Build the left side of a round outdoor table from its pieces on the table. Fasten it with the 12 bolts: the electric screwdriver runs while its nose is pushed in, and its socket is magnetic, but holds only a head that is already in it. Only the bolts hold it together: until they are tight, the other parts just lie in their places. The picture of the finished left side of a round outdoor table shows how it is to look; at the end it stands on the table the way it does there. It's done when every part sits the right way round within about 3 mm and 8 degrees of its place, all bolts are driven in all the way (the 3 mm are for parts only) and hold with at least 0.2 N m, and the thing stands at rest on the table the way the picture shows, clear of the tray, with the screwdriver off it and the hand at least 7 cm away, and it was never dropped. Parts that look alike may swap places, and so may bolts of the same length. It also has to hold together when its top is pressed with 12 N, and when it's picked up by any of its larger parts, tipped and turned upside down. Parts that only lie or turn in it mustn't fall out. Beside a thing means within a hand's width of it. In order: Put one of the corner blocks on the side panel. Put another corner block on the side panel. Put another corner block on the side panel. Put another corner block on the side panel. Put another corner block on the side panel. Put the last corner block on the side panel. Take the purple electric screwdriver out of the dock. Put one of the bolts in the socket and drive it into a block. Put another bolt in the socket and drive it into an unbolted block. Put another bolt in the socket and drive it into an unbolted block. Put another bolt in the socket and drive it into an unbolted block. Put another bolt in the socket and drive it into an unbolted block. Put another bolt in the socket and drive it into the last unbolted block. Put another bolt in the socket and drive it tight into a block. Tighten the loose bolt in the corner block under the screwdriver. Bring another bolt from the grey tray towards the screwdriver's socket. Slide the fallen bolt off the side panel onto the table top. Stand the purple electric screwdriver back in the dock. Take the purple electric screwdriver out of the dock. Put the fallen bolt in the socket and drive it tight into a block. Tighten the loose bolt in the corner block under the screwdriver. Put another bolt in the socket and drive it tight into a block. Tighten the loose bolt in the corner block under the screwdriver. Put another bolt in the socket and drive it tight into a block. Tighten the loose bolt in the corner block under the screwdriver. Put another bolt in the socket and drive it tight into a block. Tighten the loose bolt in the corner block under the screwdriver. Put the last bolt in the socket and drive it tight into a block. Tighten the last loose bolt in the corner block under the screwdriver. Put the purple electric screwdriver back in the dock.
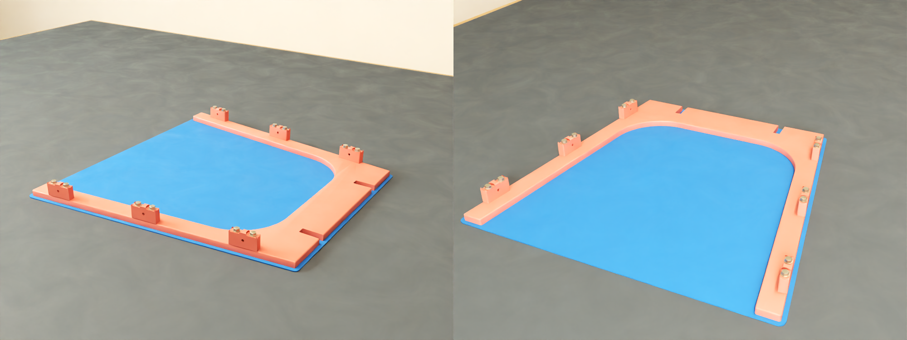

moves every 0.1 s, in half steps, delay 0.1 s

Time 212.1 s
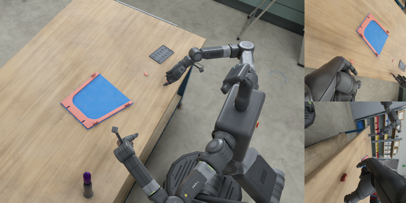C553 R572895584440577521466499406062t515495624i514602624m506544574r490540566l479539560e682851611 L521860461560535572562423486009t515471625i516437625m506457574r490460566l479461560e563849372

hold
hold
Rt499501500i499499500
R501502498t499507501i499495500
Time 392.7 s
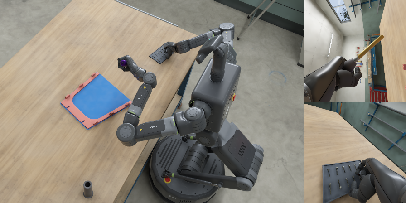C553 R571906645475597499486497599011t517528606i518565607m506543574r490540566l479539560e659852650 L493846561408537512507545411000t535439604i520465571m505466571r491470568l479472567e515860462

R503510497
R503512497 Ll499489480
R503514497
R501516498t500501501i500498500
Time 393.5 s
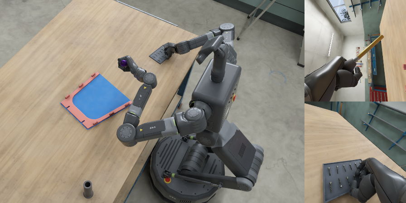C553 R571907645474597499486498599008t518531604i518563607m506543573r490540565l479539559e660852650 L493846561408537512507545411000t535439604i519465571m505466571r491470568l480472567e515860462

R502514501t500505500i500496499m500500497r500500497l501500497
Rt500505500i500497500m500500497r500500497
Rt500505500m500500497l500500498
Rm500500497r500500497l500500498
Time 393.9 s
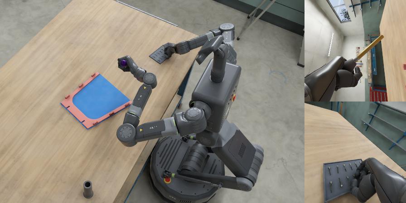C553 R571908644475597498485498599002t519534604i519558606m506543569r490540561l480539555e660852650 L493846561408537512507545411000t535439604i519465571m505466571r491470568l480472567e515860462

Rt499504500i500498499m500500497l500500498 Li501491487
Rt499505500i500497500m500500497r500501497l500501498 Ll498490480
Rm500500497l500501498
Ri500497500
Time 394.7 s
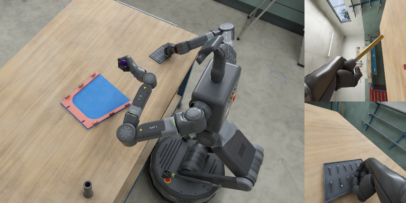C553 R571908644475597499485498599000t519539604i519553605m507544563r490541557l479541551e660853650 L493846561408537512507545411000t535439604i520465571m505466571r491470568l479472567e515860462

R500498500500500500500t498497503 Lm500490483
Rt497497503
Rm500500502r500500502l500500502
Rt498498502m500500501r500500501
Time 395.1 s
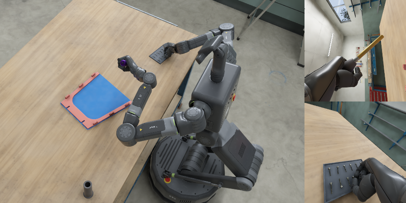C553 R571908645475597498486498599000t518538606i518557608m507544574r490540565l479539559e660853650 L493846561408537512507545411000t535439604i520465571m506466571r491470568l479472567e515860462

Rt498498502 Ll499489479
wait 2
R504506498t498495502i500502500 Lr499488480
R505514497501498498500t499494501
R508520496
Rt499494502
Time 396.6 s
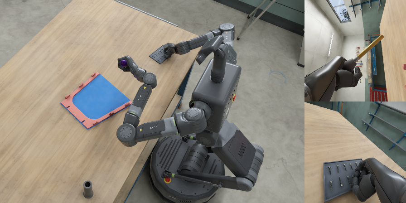C553 R571908644475597498485498599000t519540604i520553606m507544571r490540563l479539557e660853650 L493846561408537512507545411000t535439604i520465571m505466571r491470568l480472567e515860462

Rt501515492i503487492m500500497r500500497l500500498
Rt501516491i503486491m500500497l500500498
Rm500500497r500501497l500501498
Rm500500497 Li500490487
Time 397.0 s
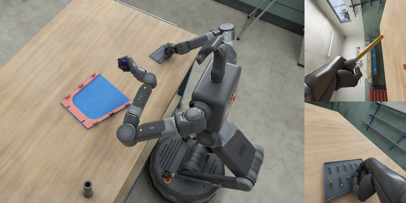C553 R571908644475597499485497599000t519540604i519553606m507544567r490540559l479539553e660853650 L493846560408537512507545411000t535439604i520465571m505466571r491470568l479472567e515860462

Rl500501499
Rm500501498r500501499l500501499
hold
Rr500501499
Rr500501499l500501499 Ll499489479
hold
Rr499501499
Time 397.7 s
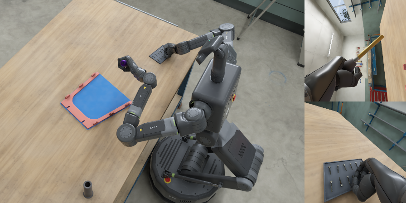C553 R571908644475597499485497599000t519540604i519553606m507545563r490542556l478542551e660853650 L493846561408537512507546411000t535439604i519465571m505466571r491470568l480472567e515860462

hold
Li501491487
R503514500 Lm499490483
R503506500
R502498501
R502490501
R501484498
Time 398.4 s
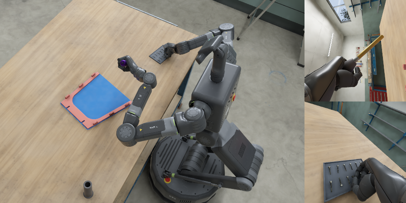C553 R571908644476597499485498599000t519540605i519553607m507545563r489543556l478542550e659853650 L493846561408537512507545411000t535439604i520465571m505466571r491470568l480472567e515860462

R501480498
R503480497
Ll498490480
hold
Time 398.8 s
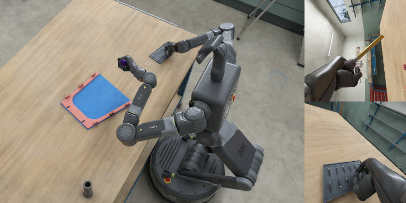C553 R572905644476597499485497599000t519540605i519553607m507545563r489543556l478542550e660852650 L493846561408537512507545411000t535439604i520465571m505466571r491470568l480472567e515860462

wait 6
Lm500490483l499489480
hold
hold
R500494497
R501484498 L501506496503496503500
R500470497499498502500 L499514494509492508500
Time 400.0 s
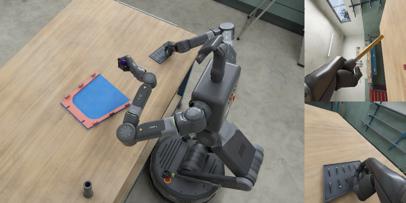C553 R572905644476597499485497599000t519540605i519553607m507545563r489543556l478542550e660852650 L493846561408537512507545411000t535439604i520465571m506466571r491470568l480472567e515860462

R489458488495492503500 L496530492517484514500
R473452470488482506500 L493540489525480517500
R452456448478468511500 L489556486535484511500
R438464431470456514500 L485562480545492498500e537564476
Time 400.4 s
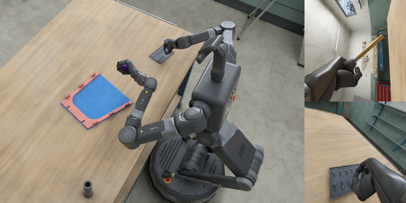C553 R568897641474596492477502597000t519540605i519553607m507545563r489543556l478542550e660850651 L492853560404526506511558419000t535439604i520465571m506466571r491470568l480472567e518868463

R428470423466450516500 L486560476545506483500
R424472422465450518500 L489546476540520470500i500491486
R423474424464448519500e465516502 L491532480533526465500m499490483
R423476424465448518500 L494524485528526469500e514490442
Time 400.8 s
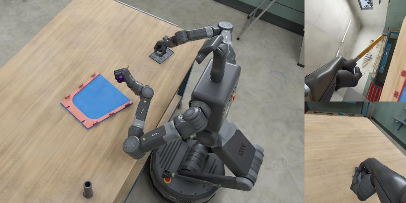C553 R553891625472588461446519582000t519540605i519553607m507545563r489543556l478542550e656851651 L489864556409535520516577438000t535439604i519465571m506466571r491470568l480472567e525878455

R423478424465448518500 L496518489520520475500l498490480
R421478423464448519500 L496512492514516480500
R421482423464448519500 L496506492509510486500
R421484426466450519500 L498502493506506492500
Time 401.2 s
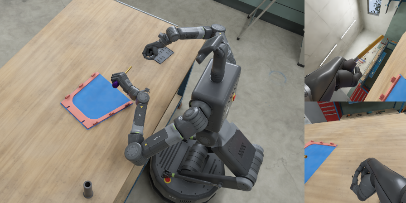C553 R538886609481572433418527551000t519540605i519553607m507545563r489543556l478542550e645857651 L488868555419545537521582446000t535439604i519465571m505466571r491470568l479472567e527876445

R429486432469456516500 L500500497
R440486438473462514500 L501498498501502498500
R457488452478472511500
R468490463485478509500
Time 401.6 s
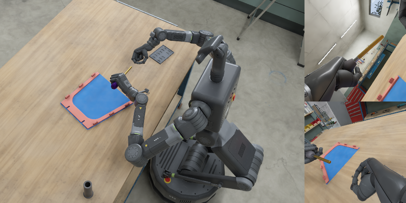C553 R525883595497555416405525520000t519540605i519553607m507545563r489543556l478542550e628866646 L488869555421546540521582447000t535439604i519465571m505466571r491470568l479472567e528876443

R481492476491486505500 Li501491486
R489494486495492503500 Ll499489480
R494496492497496503500 L501498498
hold
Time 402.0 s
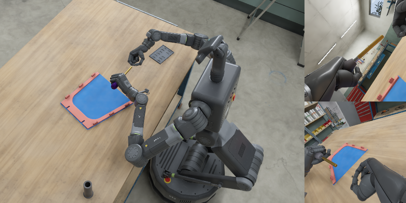C553 R521881591503550413403523509000t519540605i519553607m507545563r489543556l478542550e621870643 L488869555421546540521582447000t535439604i520465571m505466571r491470568l479472567e528876443

hold
R501498498
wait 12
Ll498490480
hold
hold
L503494500497498497500
L506490502491498498500
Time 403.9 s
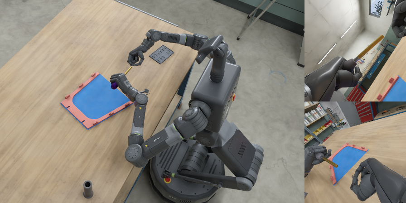C553 R521881590503549413403522509000t519540605i519553607m507545563r489543556l478542550e620870642 L488869555421546540521582447000t535439604i520465571m505466571r491470568l479472567e528876443

L509482505484496500500
L514476509474492500500
Rt501516489 L517466514464490499500l499489480
L523460519456488500500
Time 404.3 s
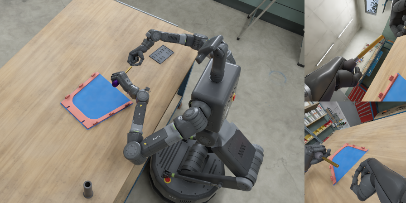C553 R521881590503549413403522509000t519540605i519553607m507545563r489543556l478542550e620870642 L489867555419550532523577440000t535439604i520465571m505466571r491470568l479472567e525874447

L526456521450486501500e454450589
L528456523448484501500
L525460523449484500500
L524470525454486499500r499488480
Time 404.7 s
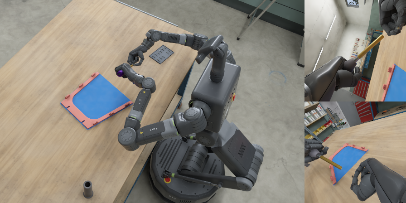C553 R521881590503549413403522509000t519541605i519553607m507545563r489543556l478542550e620870642 L493860559417555508529555422000t535439604i520465571m505466571r491471568l480472567e517865463

L523484526466490501500
L518500525480494499500
L512512520
L508510512
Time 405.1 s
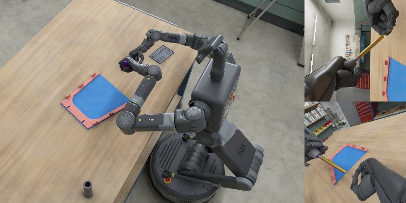C553 R521881591503549413403522509000t519541605i519553607m507545563r489543556l478542550e620870642 L497857563417554488535534413000t535439604i520465571m505466571r491471568l480472567e514859479

L506508505
L503502503m500490484
R501496498 L502500501
hold
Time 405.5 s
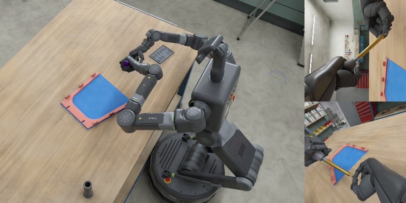C553 R521881591503549413403522509000t519541605i519553607m507545563r489543556l478542550e620870642 L498859565417554488535534413000t535439604i520465571m505466571r491471568l480472567e515860481

hold
L503498497
hold
hold
L501496498
Li501491486
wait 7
Ll498490480
hold
hold
hold
L498498499498500493500
L494498498496498486500e497490503
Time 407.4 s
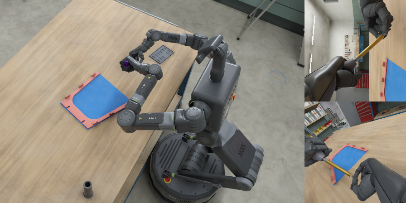C553 R521881591503549413403522509000t519541605i519553607m507545563r489543556l478542550e620870643 L498860566417554488535534413000t535439604i520465571m506466571r491471568l479472567e515860481

L494498498497498487500l499489480
Rt502516489 L498496499
L503498500
L503500503r498488480
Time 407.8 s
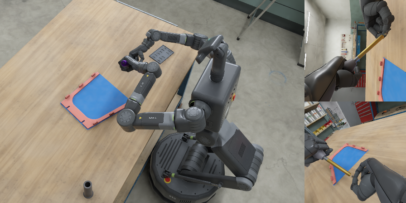C553 R521881591503549413403522509000t519541605i519553607m507545563r489543556l478542550e620870642 L497860566421559486538530412000t535439604i520465571m506466571r491471568l480472567e515859482

L503504503
L503504503
L503502503
hold
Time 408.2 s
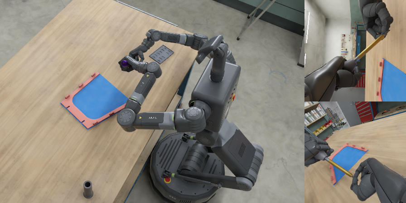C553 R521881591503549413403522509000t519541605i519553607m507545563r489543556l478542550e620870642 L498861567421559486538530412000t535439604i520465571m506466571r491471568l480472567e515860482

L503498500
L501498498
Ll498489481
L500498497
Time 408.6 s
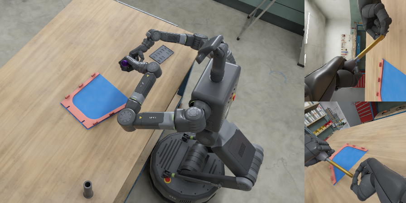C553 R521881591503549413403522509000t519541605i519553607m507545563r489543556l478542550e620870642 L498862567421559486538530412000t535439604i520465571m506466571r491471568l480472567e515860483

hold
L503498497
L504496495
Lm499490484
L504496498r499488480
hold
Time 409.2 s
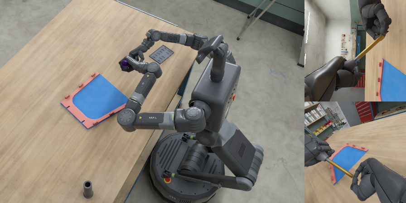C553 R521881591503549413403522509000t519541605i519553607m507545563r489543556l478542550e620870642 L498862567421559486538530412000t535439604i520465571m506466571r491471568l479472567e515860483

L503496500l499489481
L503494500
hold
hold
Ri503486491 L503496500
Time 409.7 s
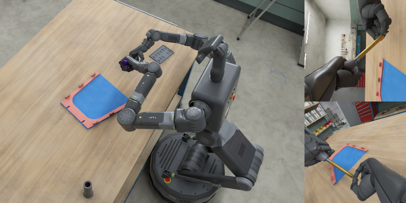C553 R521881591503549413403522509000t519541605i519553607m507545563r489543556l478542550e620870642 L498862567420559486538530412000t535439604i520465571m505466571r491471568l480472567e515860483

L502496501
L501496498
hold
L501498496
hold
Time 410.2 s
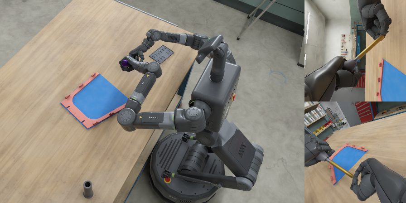C553 R521881591503549413403522509000t519541605i519553607m507545563r489543556l478542550e620870642 L498862567420559486538530412000t535439604i520465571m505466571r491471568l480472567e515860483

hold
L503496497
Lr499488481
Ri503486490
Lm500490484
hold
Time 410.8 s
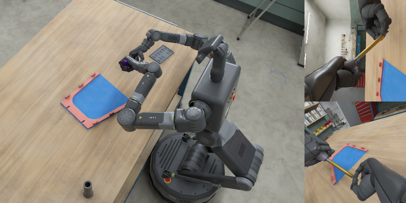C553 R521881591503549413403522509000t519541605i519553607m507545563r489543556l478542550e620870642 L498862567421559486538530412000t535439604i520465571m505466571r491470568l480472567e515860483

hold
Ll498489481
hold
Rt501512492i502490493
Rt500504498i500497498
Rt500499500i500501500
Rt500498500
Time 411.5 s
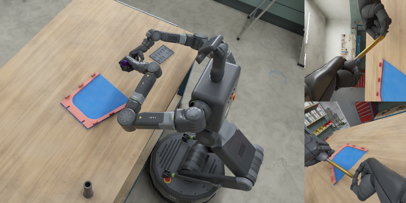C553 R521881591503549413403522509000t519540606i519553607m507545563r489543556l478542550e620870642 L498862567421559486538530412000t535439604i520465571m506466571r491471568l479472567e515860483

Rt500497500i500502500
Rt500497500i500503500
Rt499495500i499506500m500499503r500499502l500499502
Rm500499507r500499504l500499503
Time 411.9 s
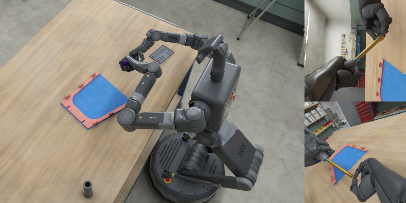C553 R521881591503549413403522509000t519537606i519556607m507545563r489543556l478542550e620870642 L498862567421559486538530412000t535439604i520465571m506466571r491471568l479472567e515860483

Rt499497501i499504501m500499508r501497505l501498506 L501496498500500500500
Rr500499506l500499503 Ll499489481
Rm499500505r500500504l501497504
Rm499500502r500500504l501498503
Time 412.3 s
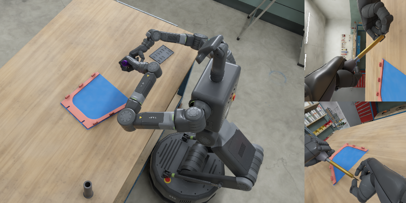C553 R521881591503549413403522509003t518534606i518560608m507543571r490540562l478540555e620870642 L498862567420559486538530412000t535439604i520465571m506466571r491470568l480472567e515860483

Rm500500502l501499503 Lr498488481
Rm500500501r500500502
hold
Rr500500501l500501501
hold
Rl500500501 Ll498489481
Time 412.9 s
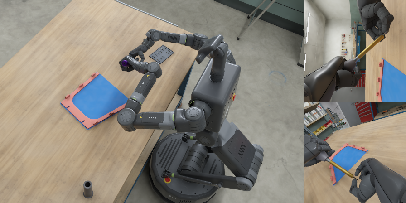C553 R521881591503549413403522509003t518534606i518561608m506543573r490540565l479539559e620870642 L498862567420559486538530412000t535439604i520465571m506466571r491471568l480472567e515860483

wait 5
Li502491486
hold
Ll499489481
hold
hold
Li501491486r499487481
hold
hold
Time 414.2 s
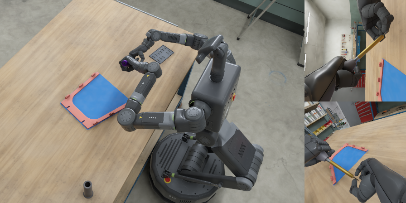C553 R521881591503549413403522509003t518534606i518561608m506543574r490540566l479539560e620870642 L498862567420559486538530412000t536439604i520465571m506466571r491471568l480472567e515860483

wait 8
Li500491486
hold
hold
hold
Ll498489481
hold
hold
hold
hold
Li501491486
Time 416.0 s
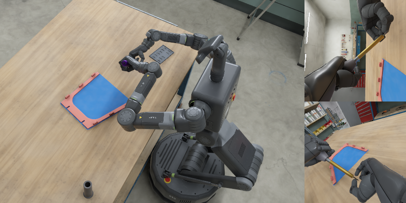C553 R521881591503549413403522509003t518534606i518561608m506543574r490540566l479539560e620870642 L498862567420559486538530412000t535438604i519465571m506466571r491470568l479472567e515860483

hold
R503498500 L501494496
R504500511 L498488490
R509500523501504498500t499502500i500498500 L490478484500500500500
R525500536508512496500t500503498i501497498r500500499l500500499 L474470481495502503500
R543502545516524493500t501507496i502492496m500500498r500500497l500500498 L453466488487504507500r498488481
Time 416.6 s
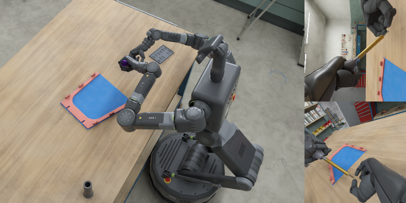C553 R522881593503549413403522510003t518534606i518560608m506543574r490540566l479539560e621870643 L497860566420559486538530412000t535438604i519465571m506466571r491470568l479472567e515859482

R558502552524536489500t501511494i502489494m500500497l501500497 L431474508479510514500e487462484
R568504558528544484500t501509496m500500497r500500497 L413484527472514518500
R570502557531546484500i500496498m500500497r500500497l501501497 L404494538468514520500
R570502557532546482500t500495503i499506504m500500502r500500502l500500502 L399496542467514522500
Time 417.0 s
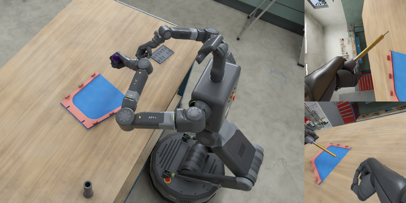C553 R531883604489562422410526534000t518541603i520553604m506543571r490540563l479539557e636863649 L484856567415549483530520407000t535438604i519465571m506466571r491471568l479472567e512853479

R573504557532546482500r500500502 L398498543467516522500i502492485e496466520
R574504558532548482500i499505503m500501503l500500503 L398500543467518522500
R574504555533548485500m500500502r500500502 L397498540467518522500l499489482
R571504555533546485500m500500502l500500501 L402500538467516522500
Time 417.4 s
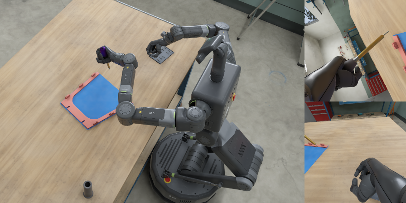C553 R547885618474581448432523570000t518537606i519558608m506544573r490540564l479539559e650853652 L461855577406529482519499402000t536438604i520465571m506466571r491471568l479472567e512847483

R568504556532546482500 L411504533471514520500
R567506554532548482500 L428510529475514515500
R567508554532548482500 L455518517484510510500
R565514550531546484500 L481522508493506505500e503502513
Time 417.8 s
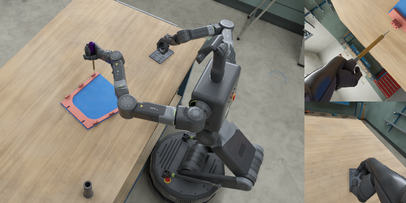C553 R560887631470592476461511591000t518536606i518558608m506543574r490540566l479539560e657848652 L444856584402514485512481403000t536438604i520465571m506466571r491471568l480472567e513843491

R556528543527538486500 L496524502497504500500i501491486
R540542530519526490500 L498514499
R520546514509514492500 L501508498m499490484
R507538504 L503504497
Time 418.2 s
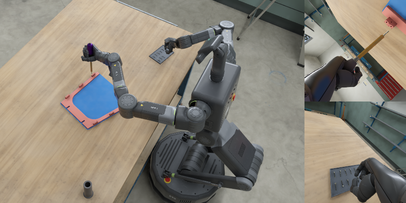C553 R570894640474597498483498598000t518536606i518558608m506543574r490540566l479539560e658849651 L442861585402512487510479403000t536438604i520465571m506466571r491471568l480472567e513844493

R501526498e497504500 L503500497r499487481
R501514498
R501506498
hold
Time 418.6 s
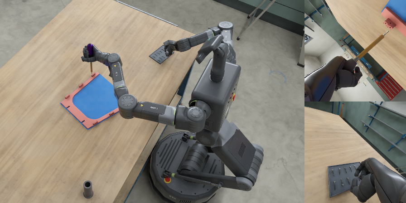C553 R571899641476597499484497599000t518536606i518558608m506543574r490540566l479539560e657851651 L442861585402512487510479403000t536438604i520465571m505466571r491471568l480472567e513844492

R500500497 Ll498489481
hold
hold
Li501491485
hold
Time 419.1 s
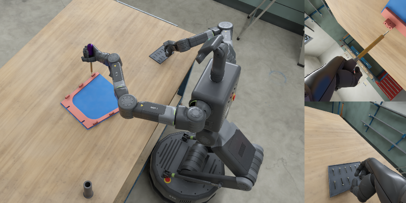C553 R570899641476597499484498599000t518536606i518558608m506543574r490540566l479539560e657851651 L442861585402512487510479403000t536438604i520465571m505466571r491471568l479472567e513844492

Ll499489481
hold
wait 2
Lm500490484
hold
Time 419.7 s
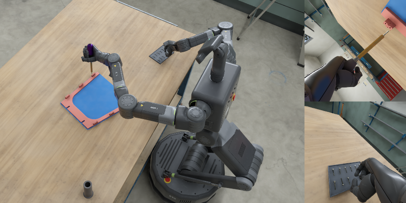C553 R570899641476597499484498599000t518536606i518558608m506543574r490540566l479539560e657851651 L442861585402512487510479403000t535438604i520465571m505466571r491471568l480472567e513844492

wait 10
Ll498490481
Li500491485
hold
hold
Lt499497498
hold
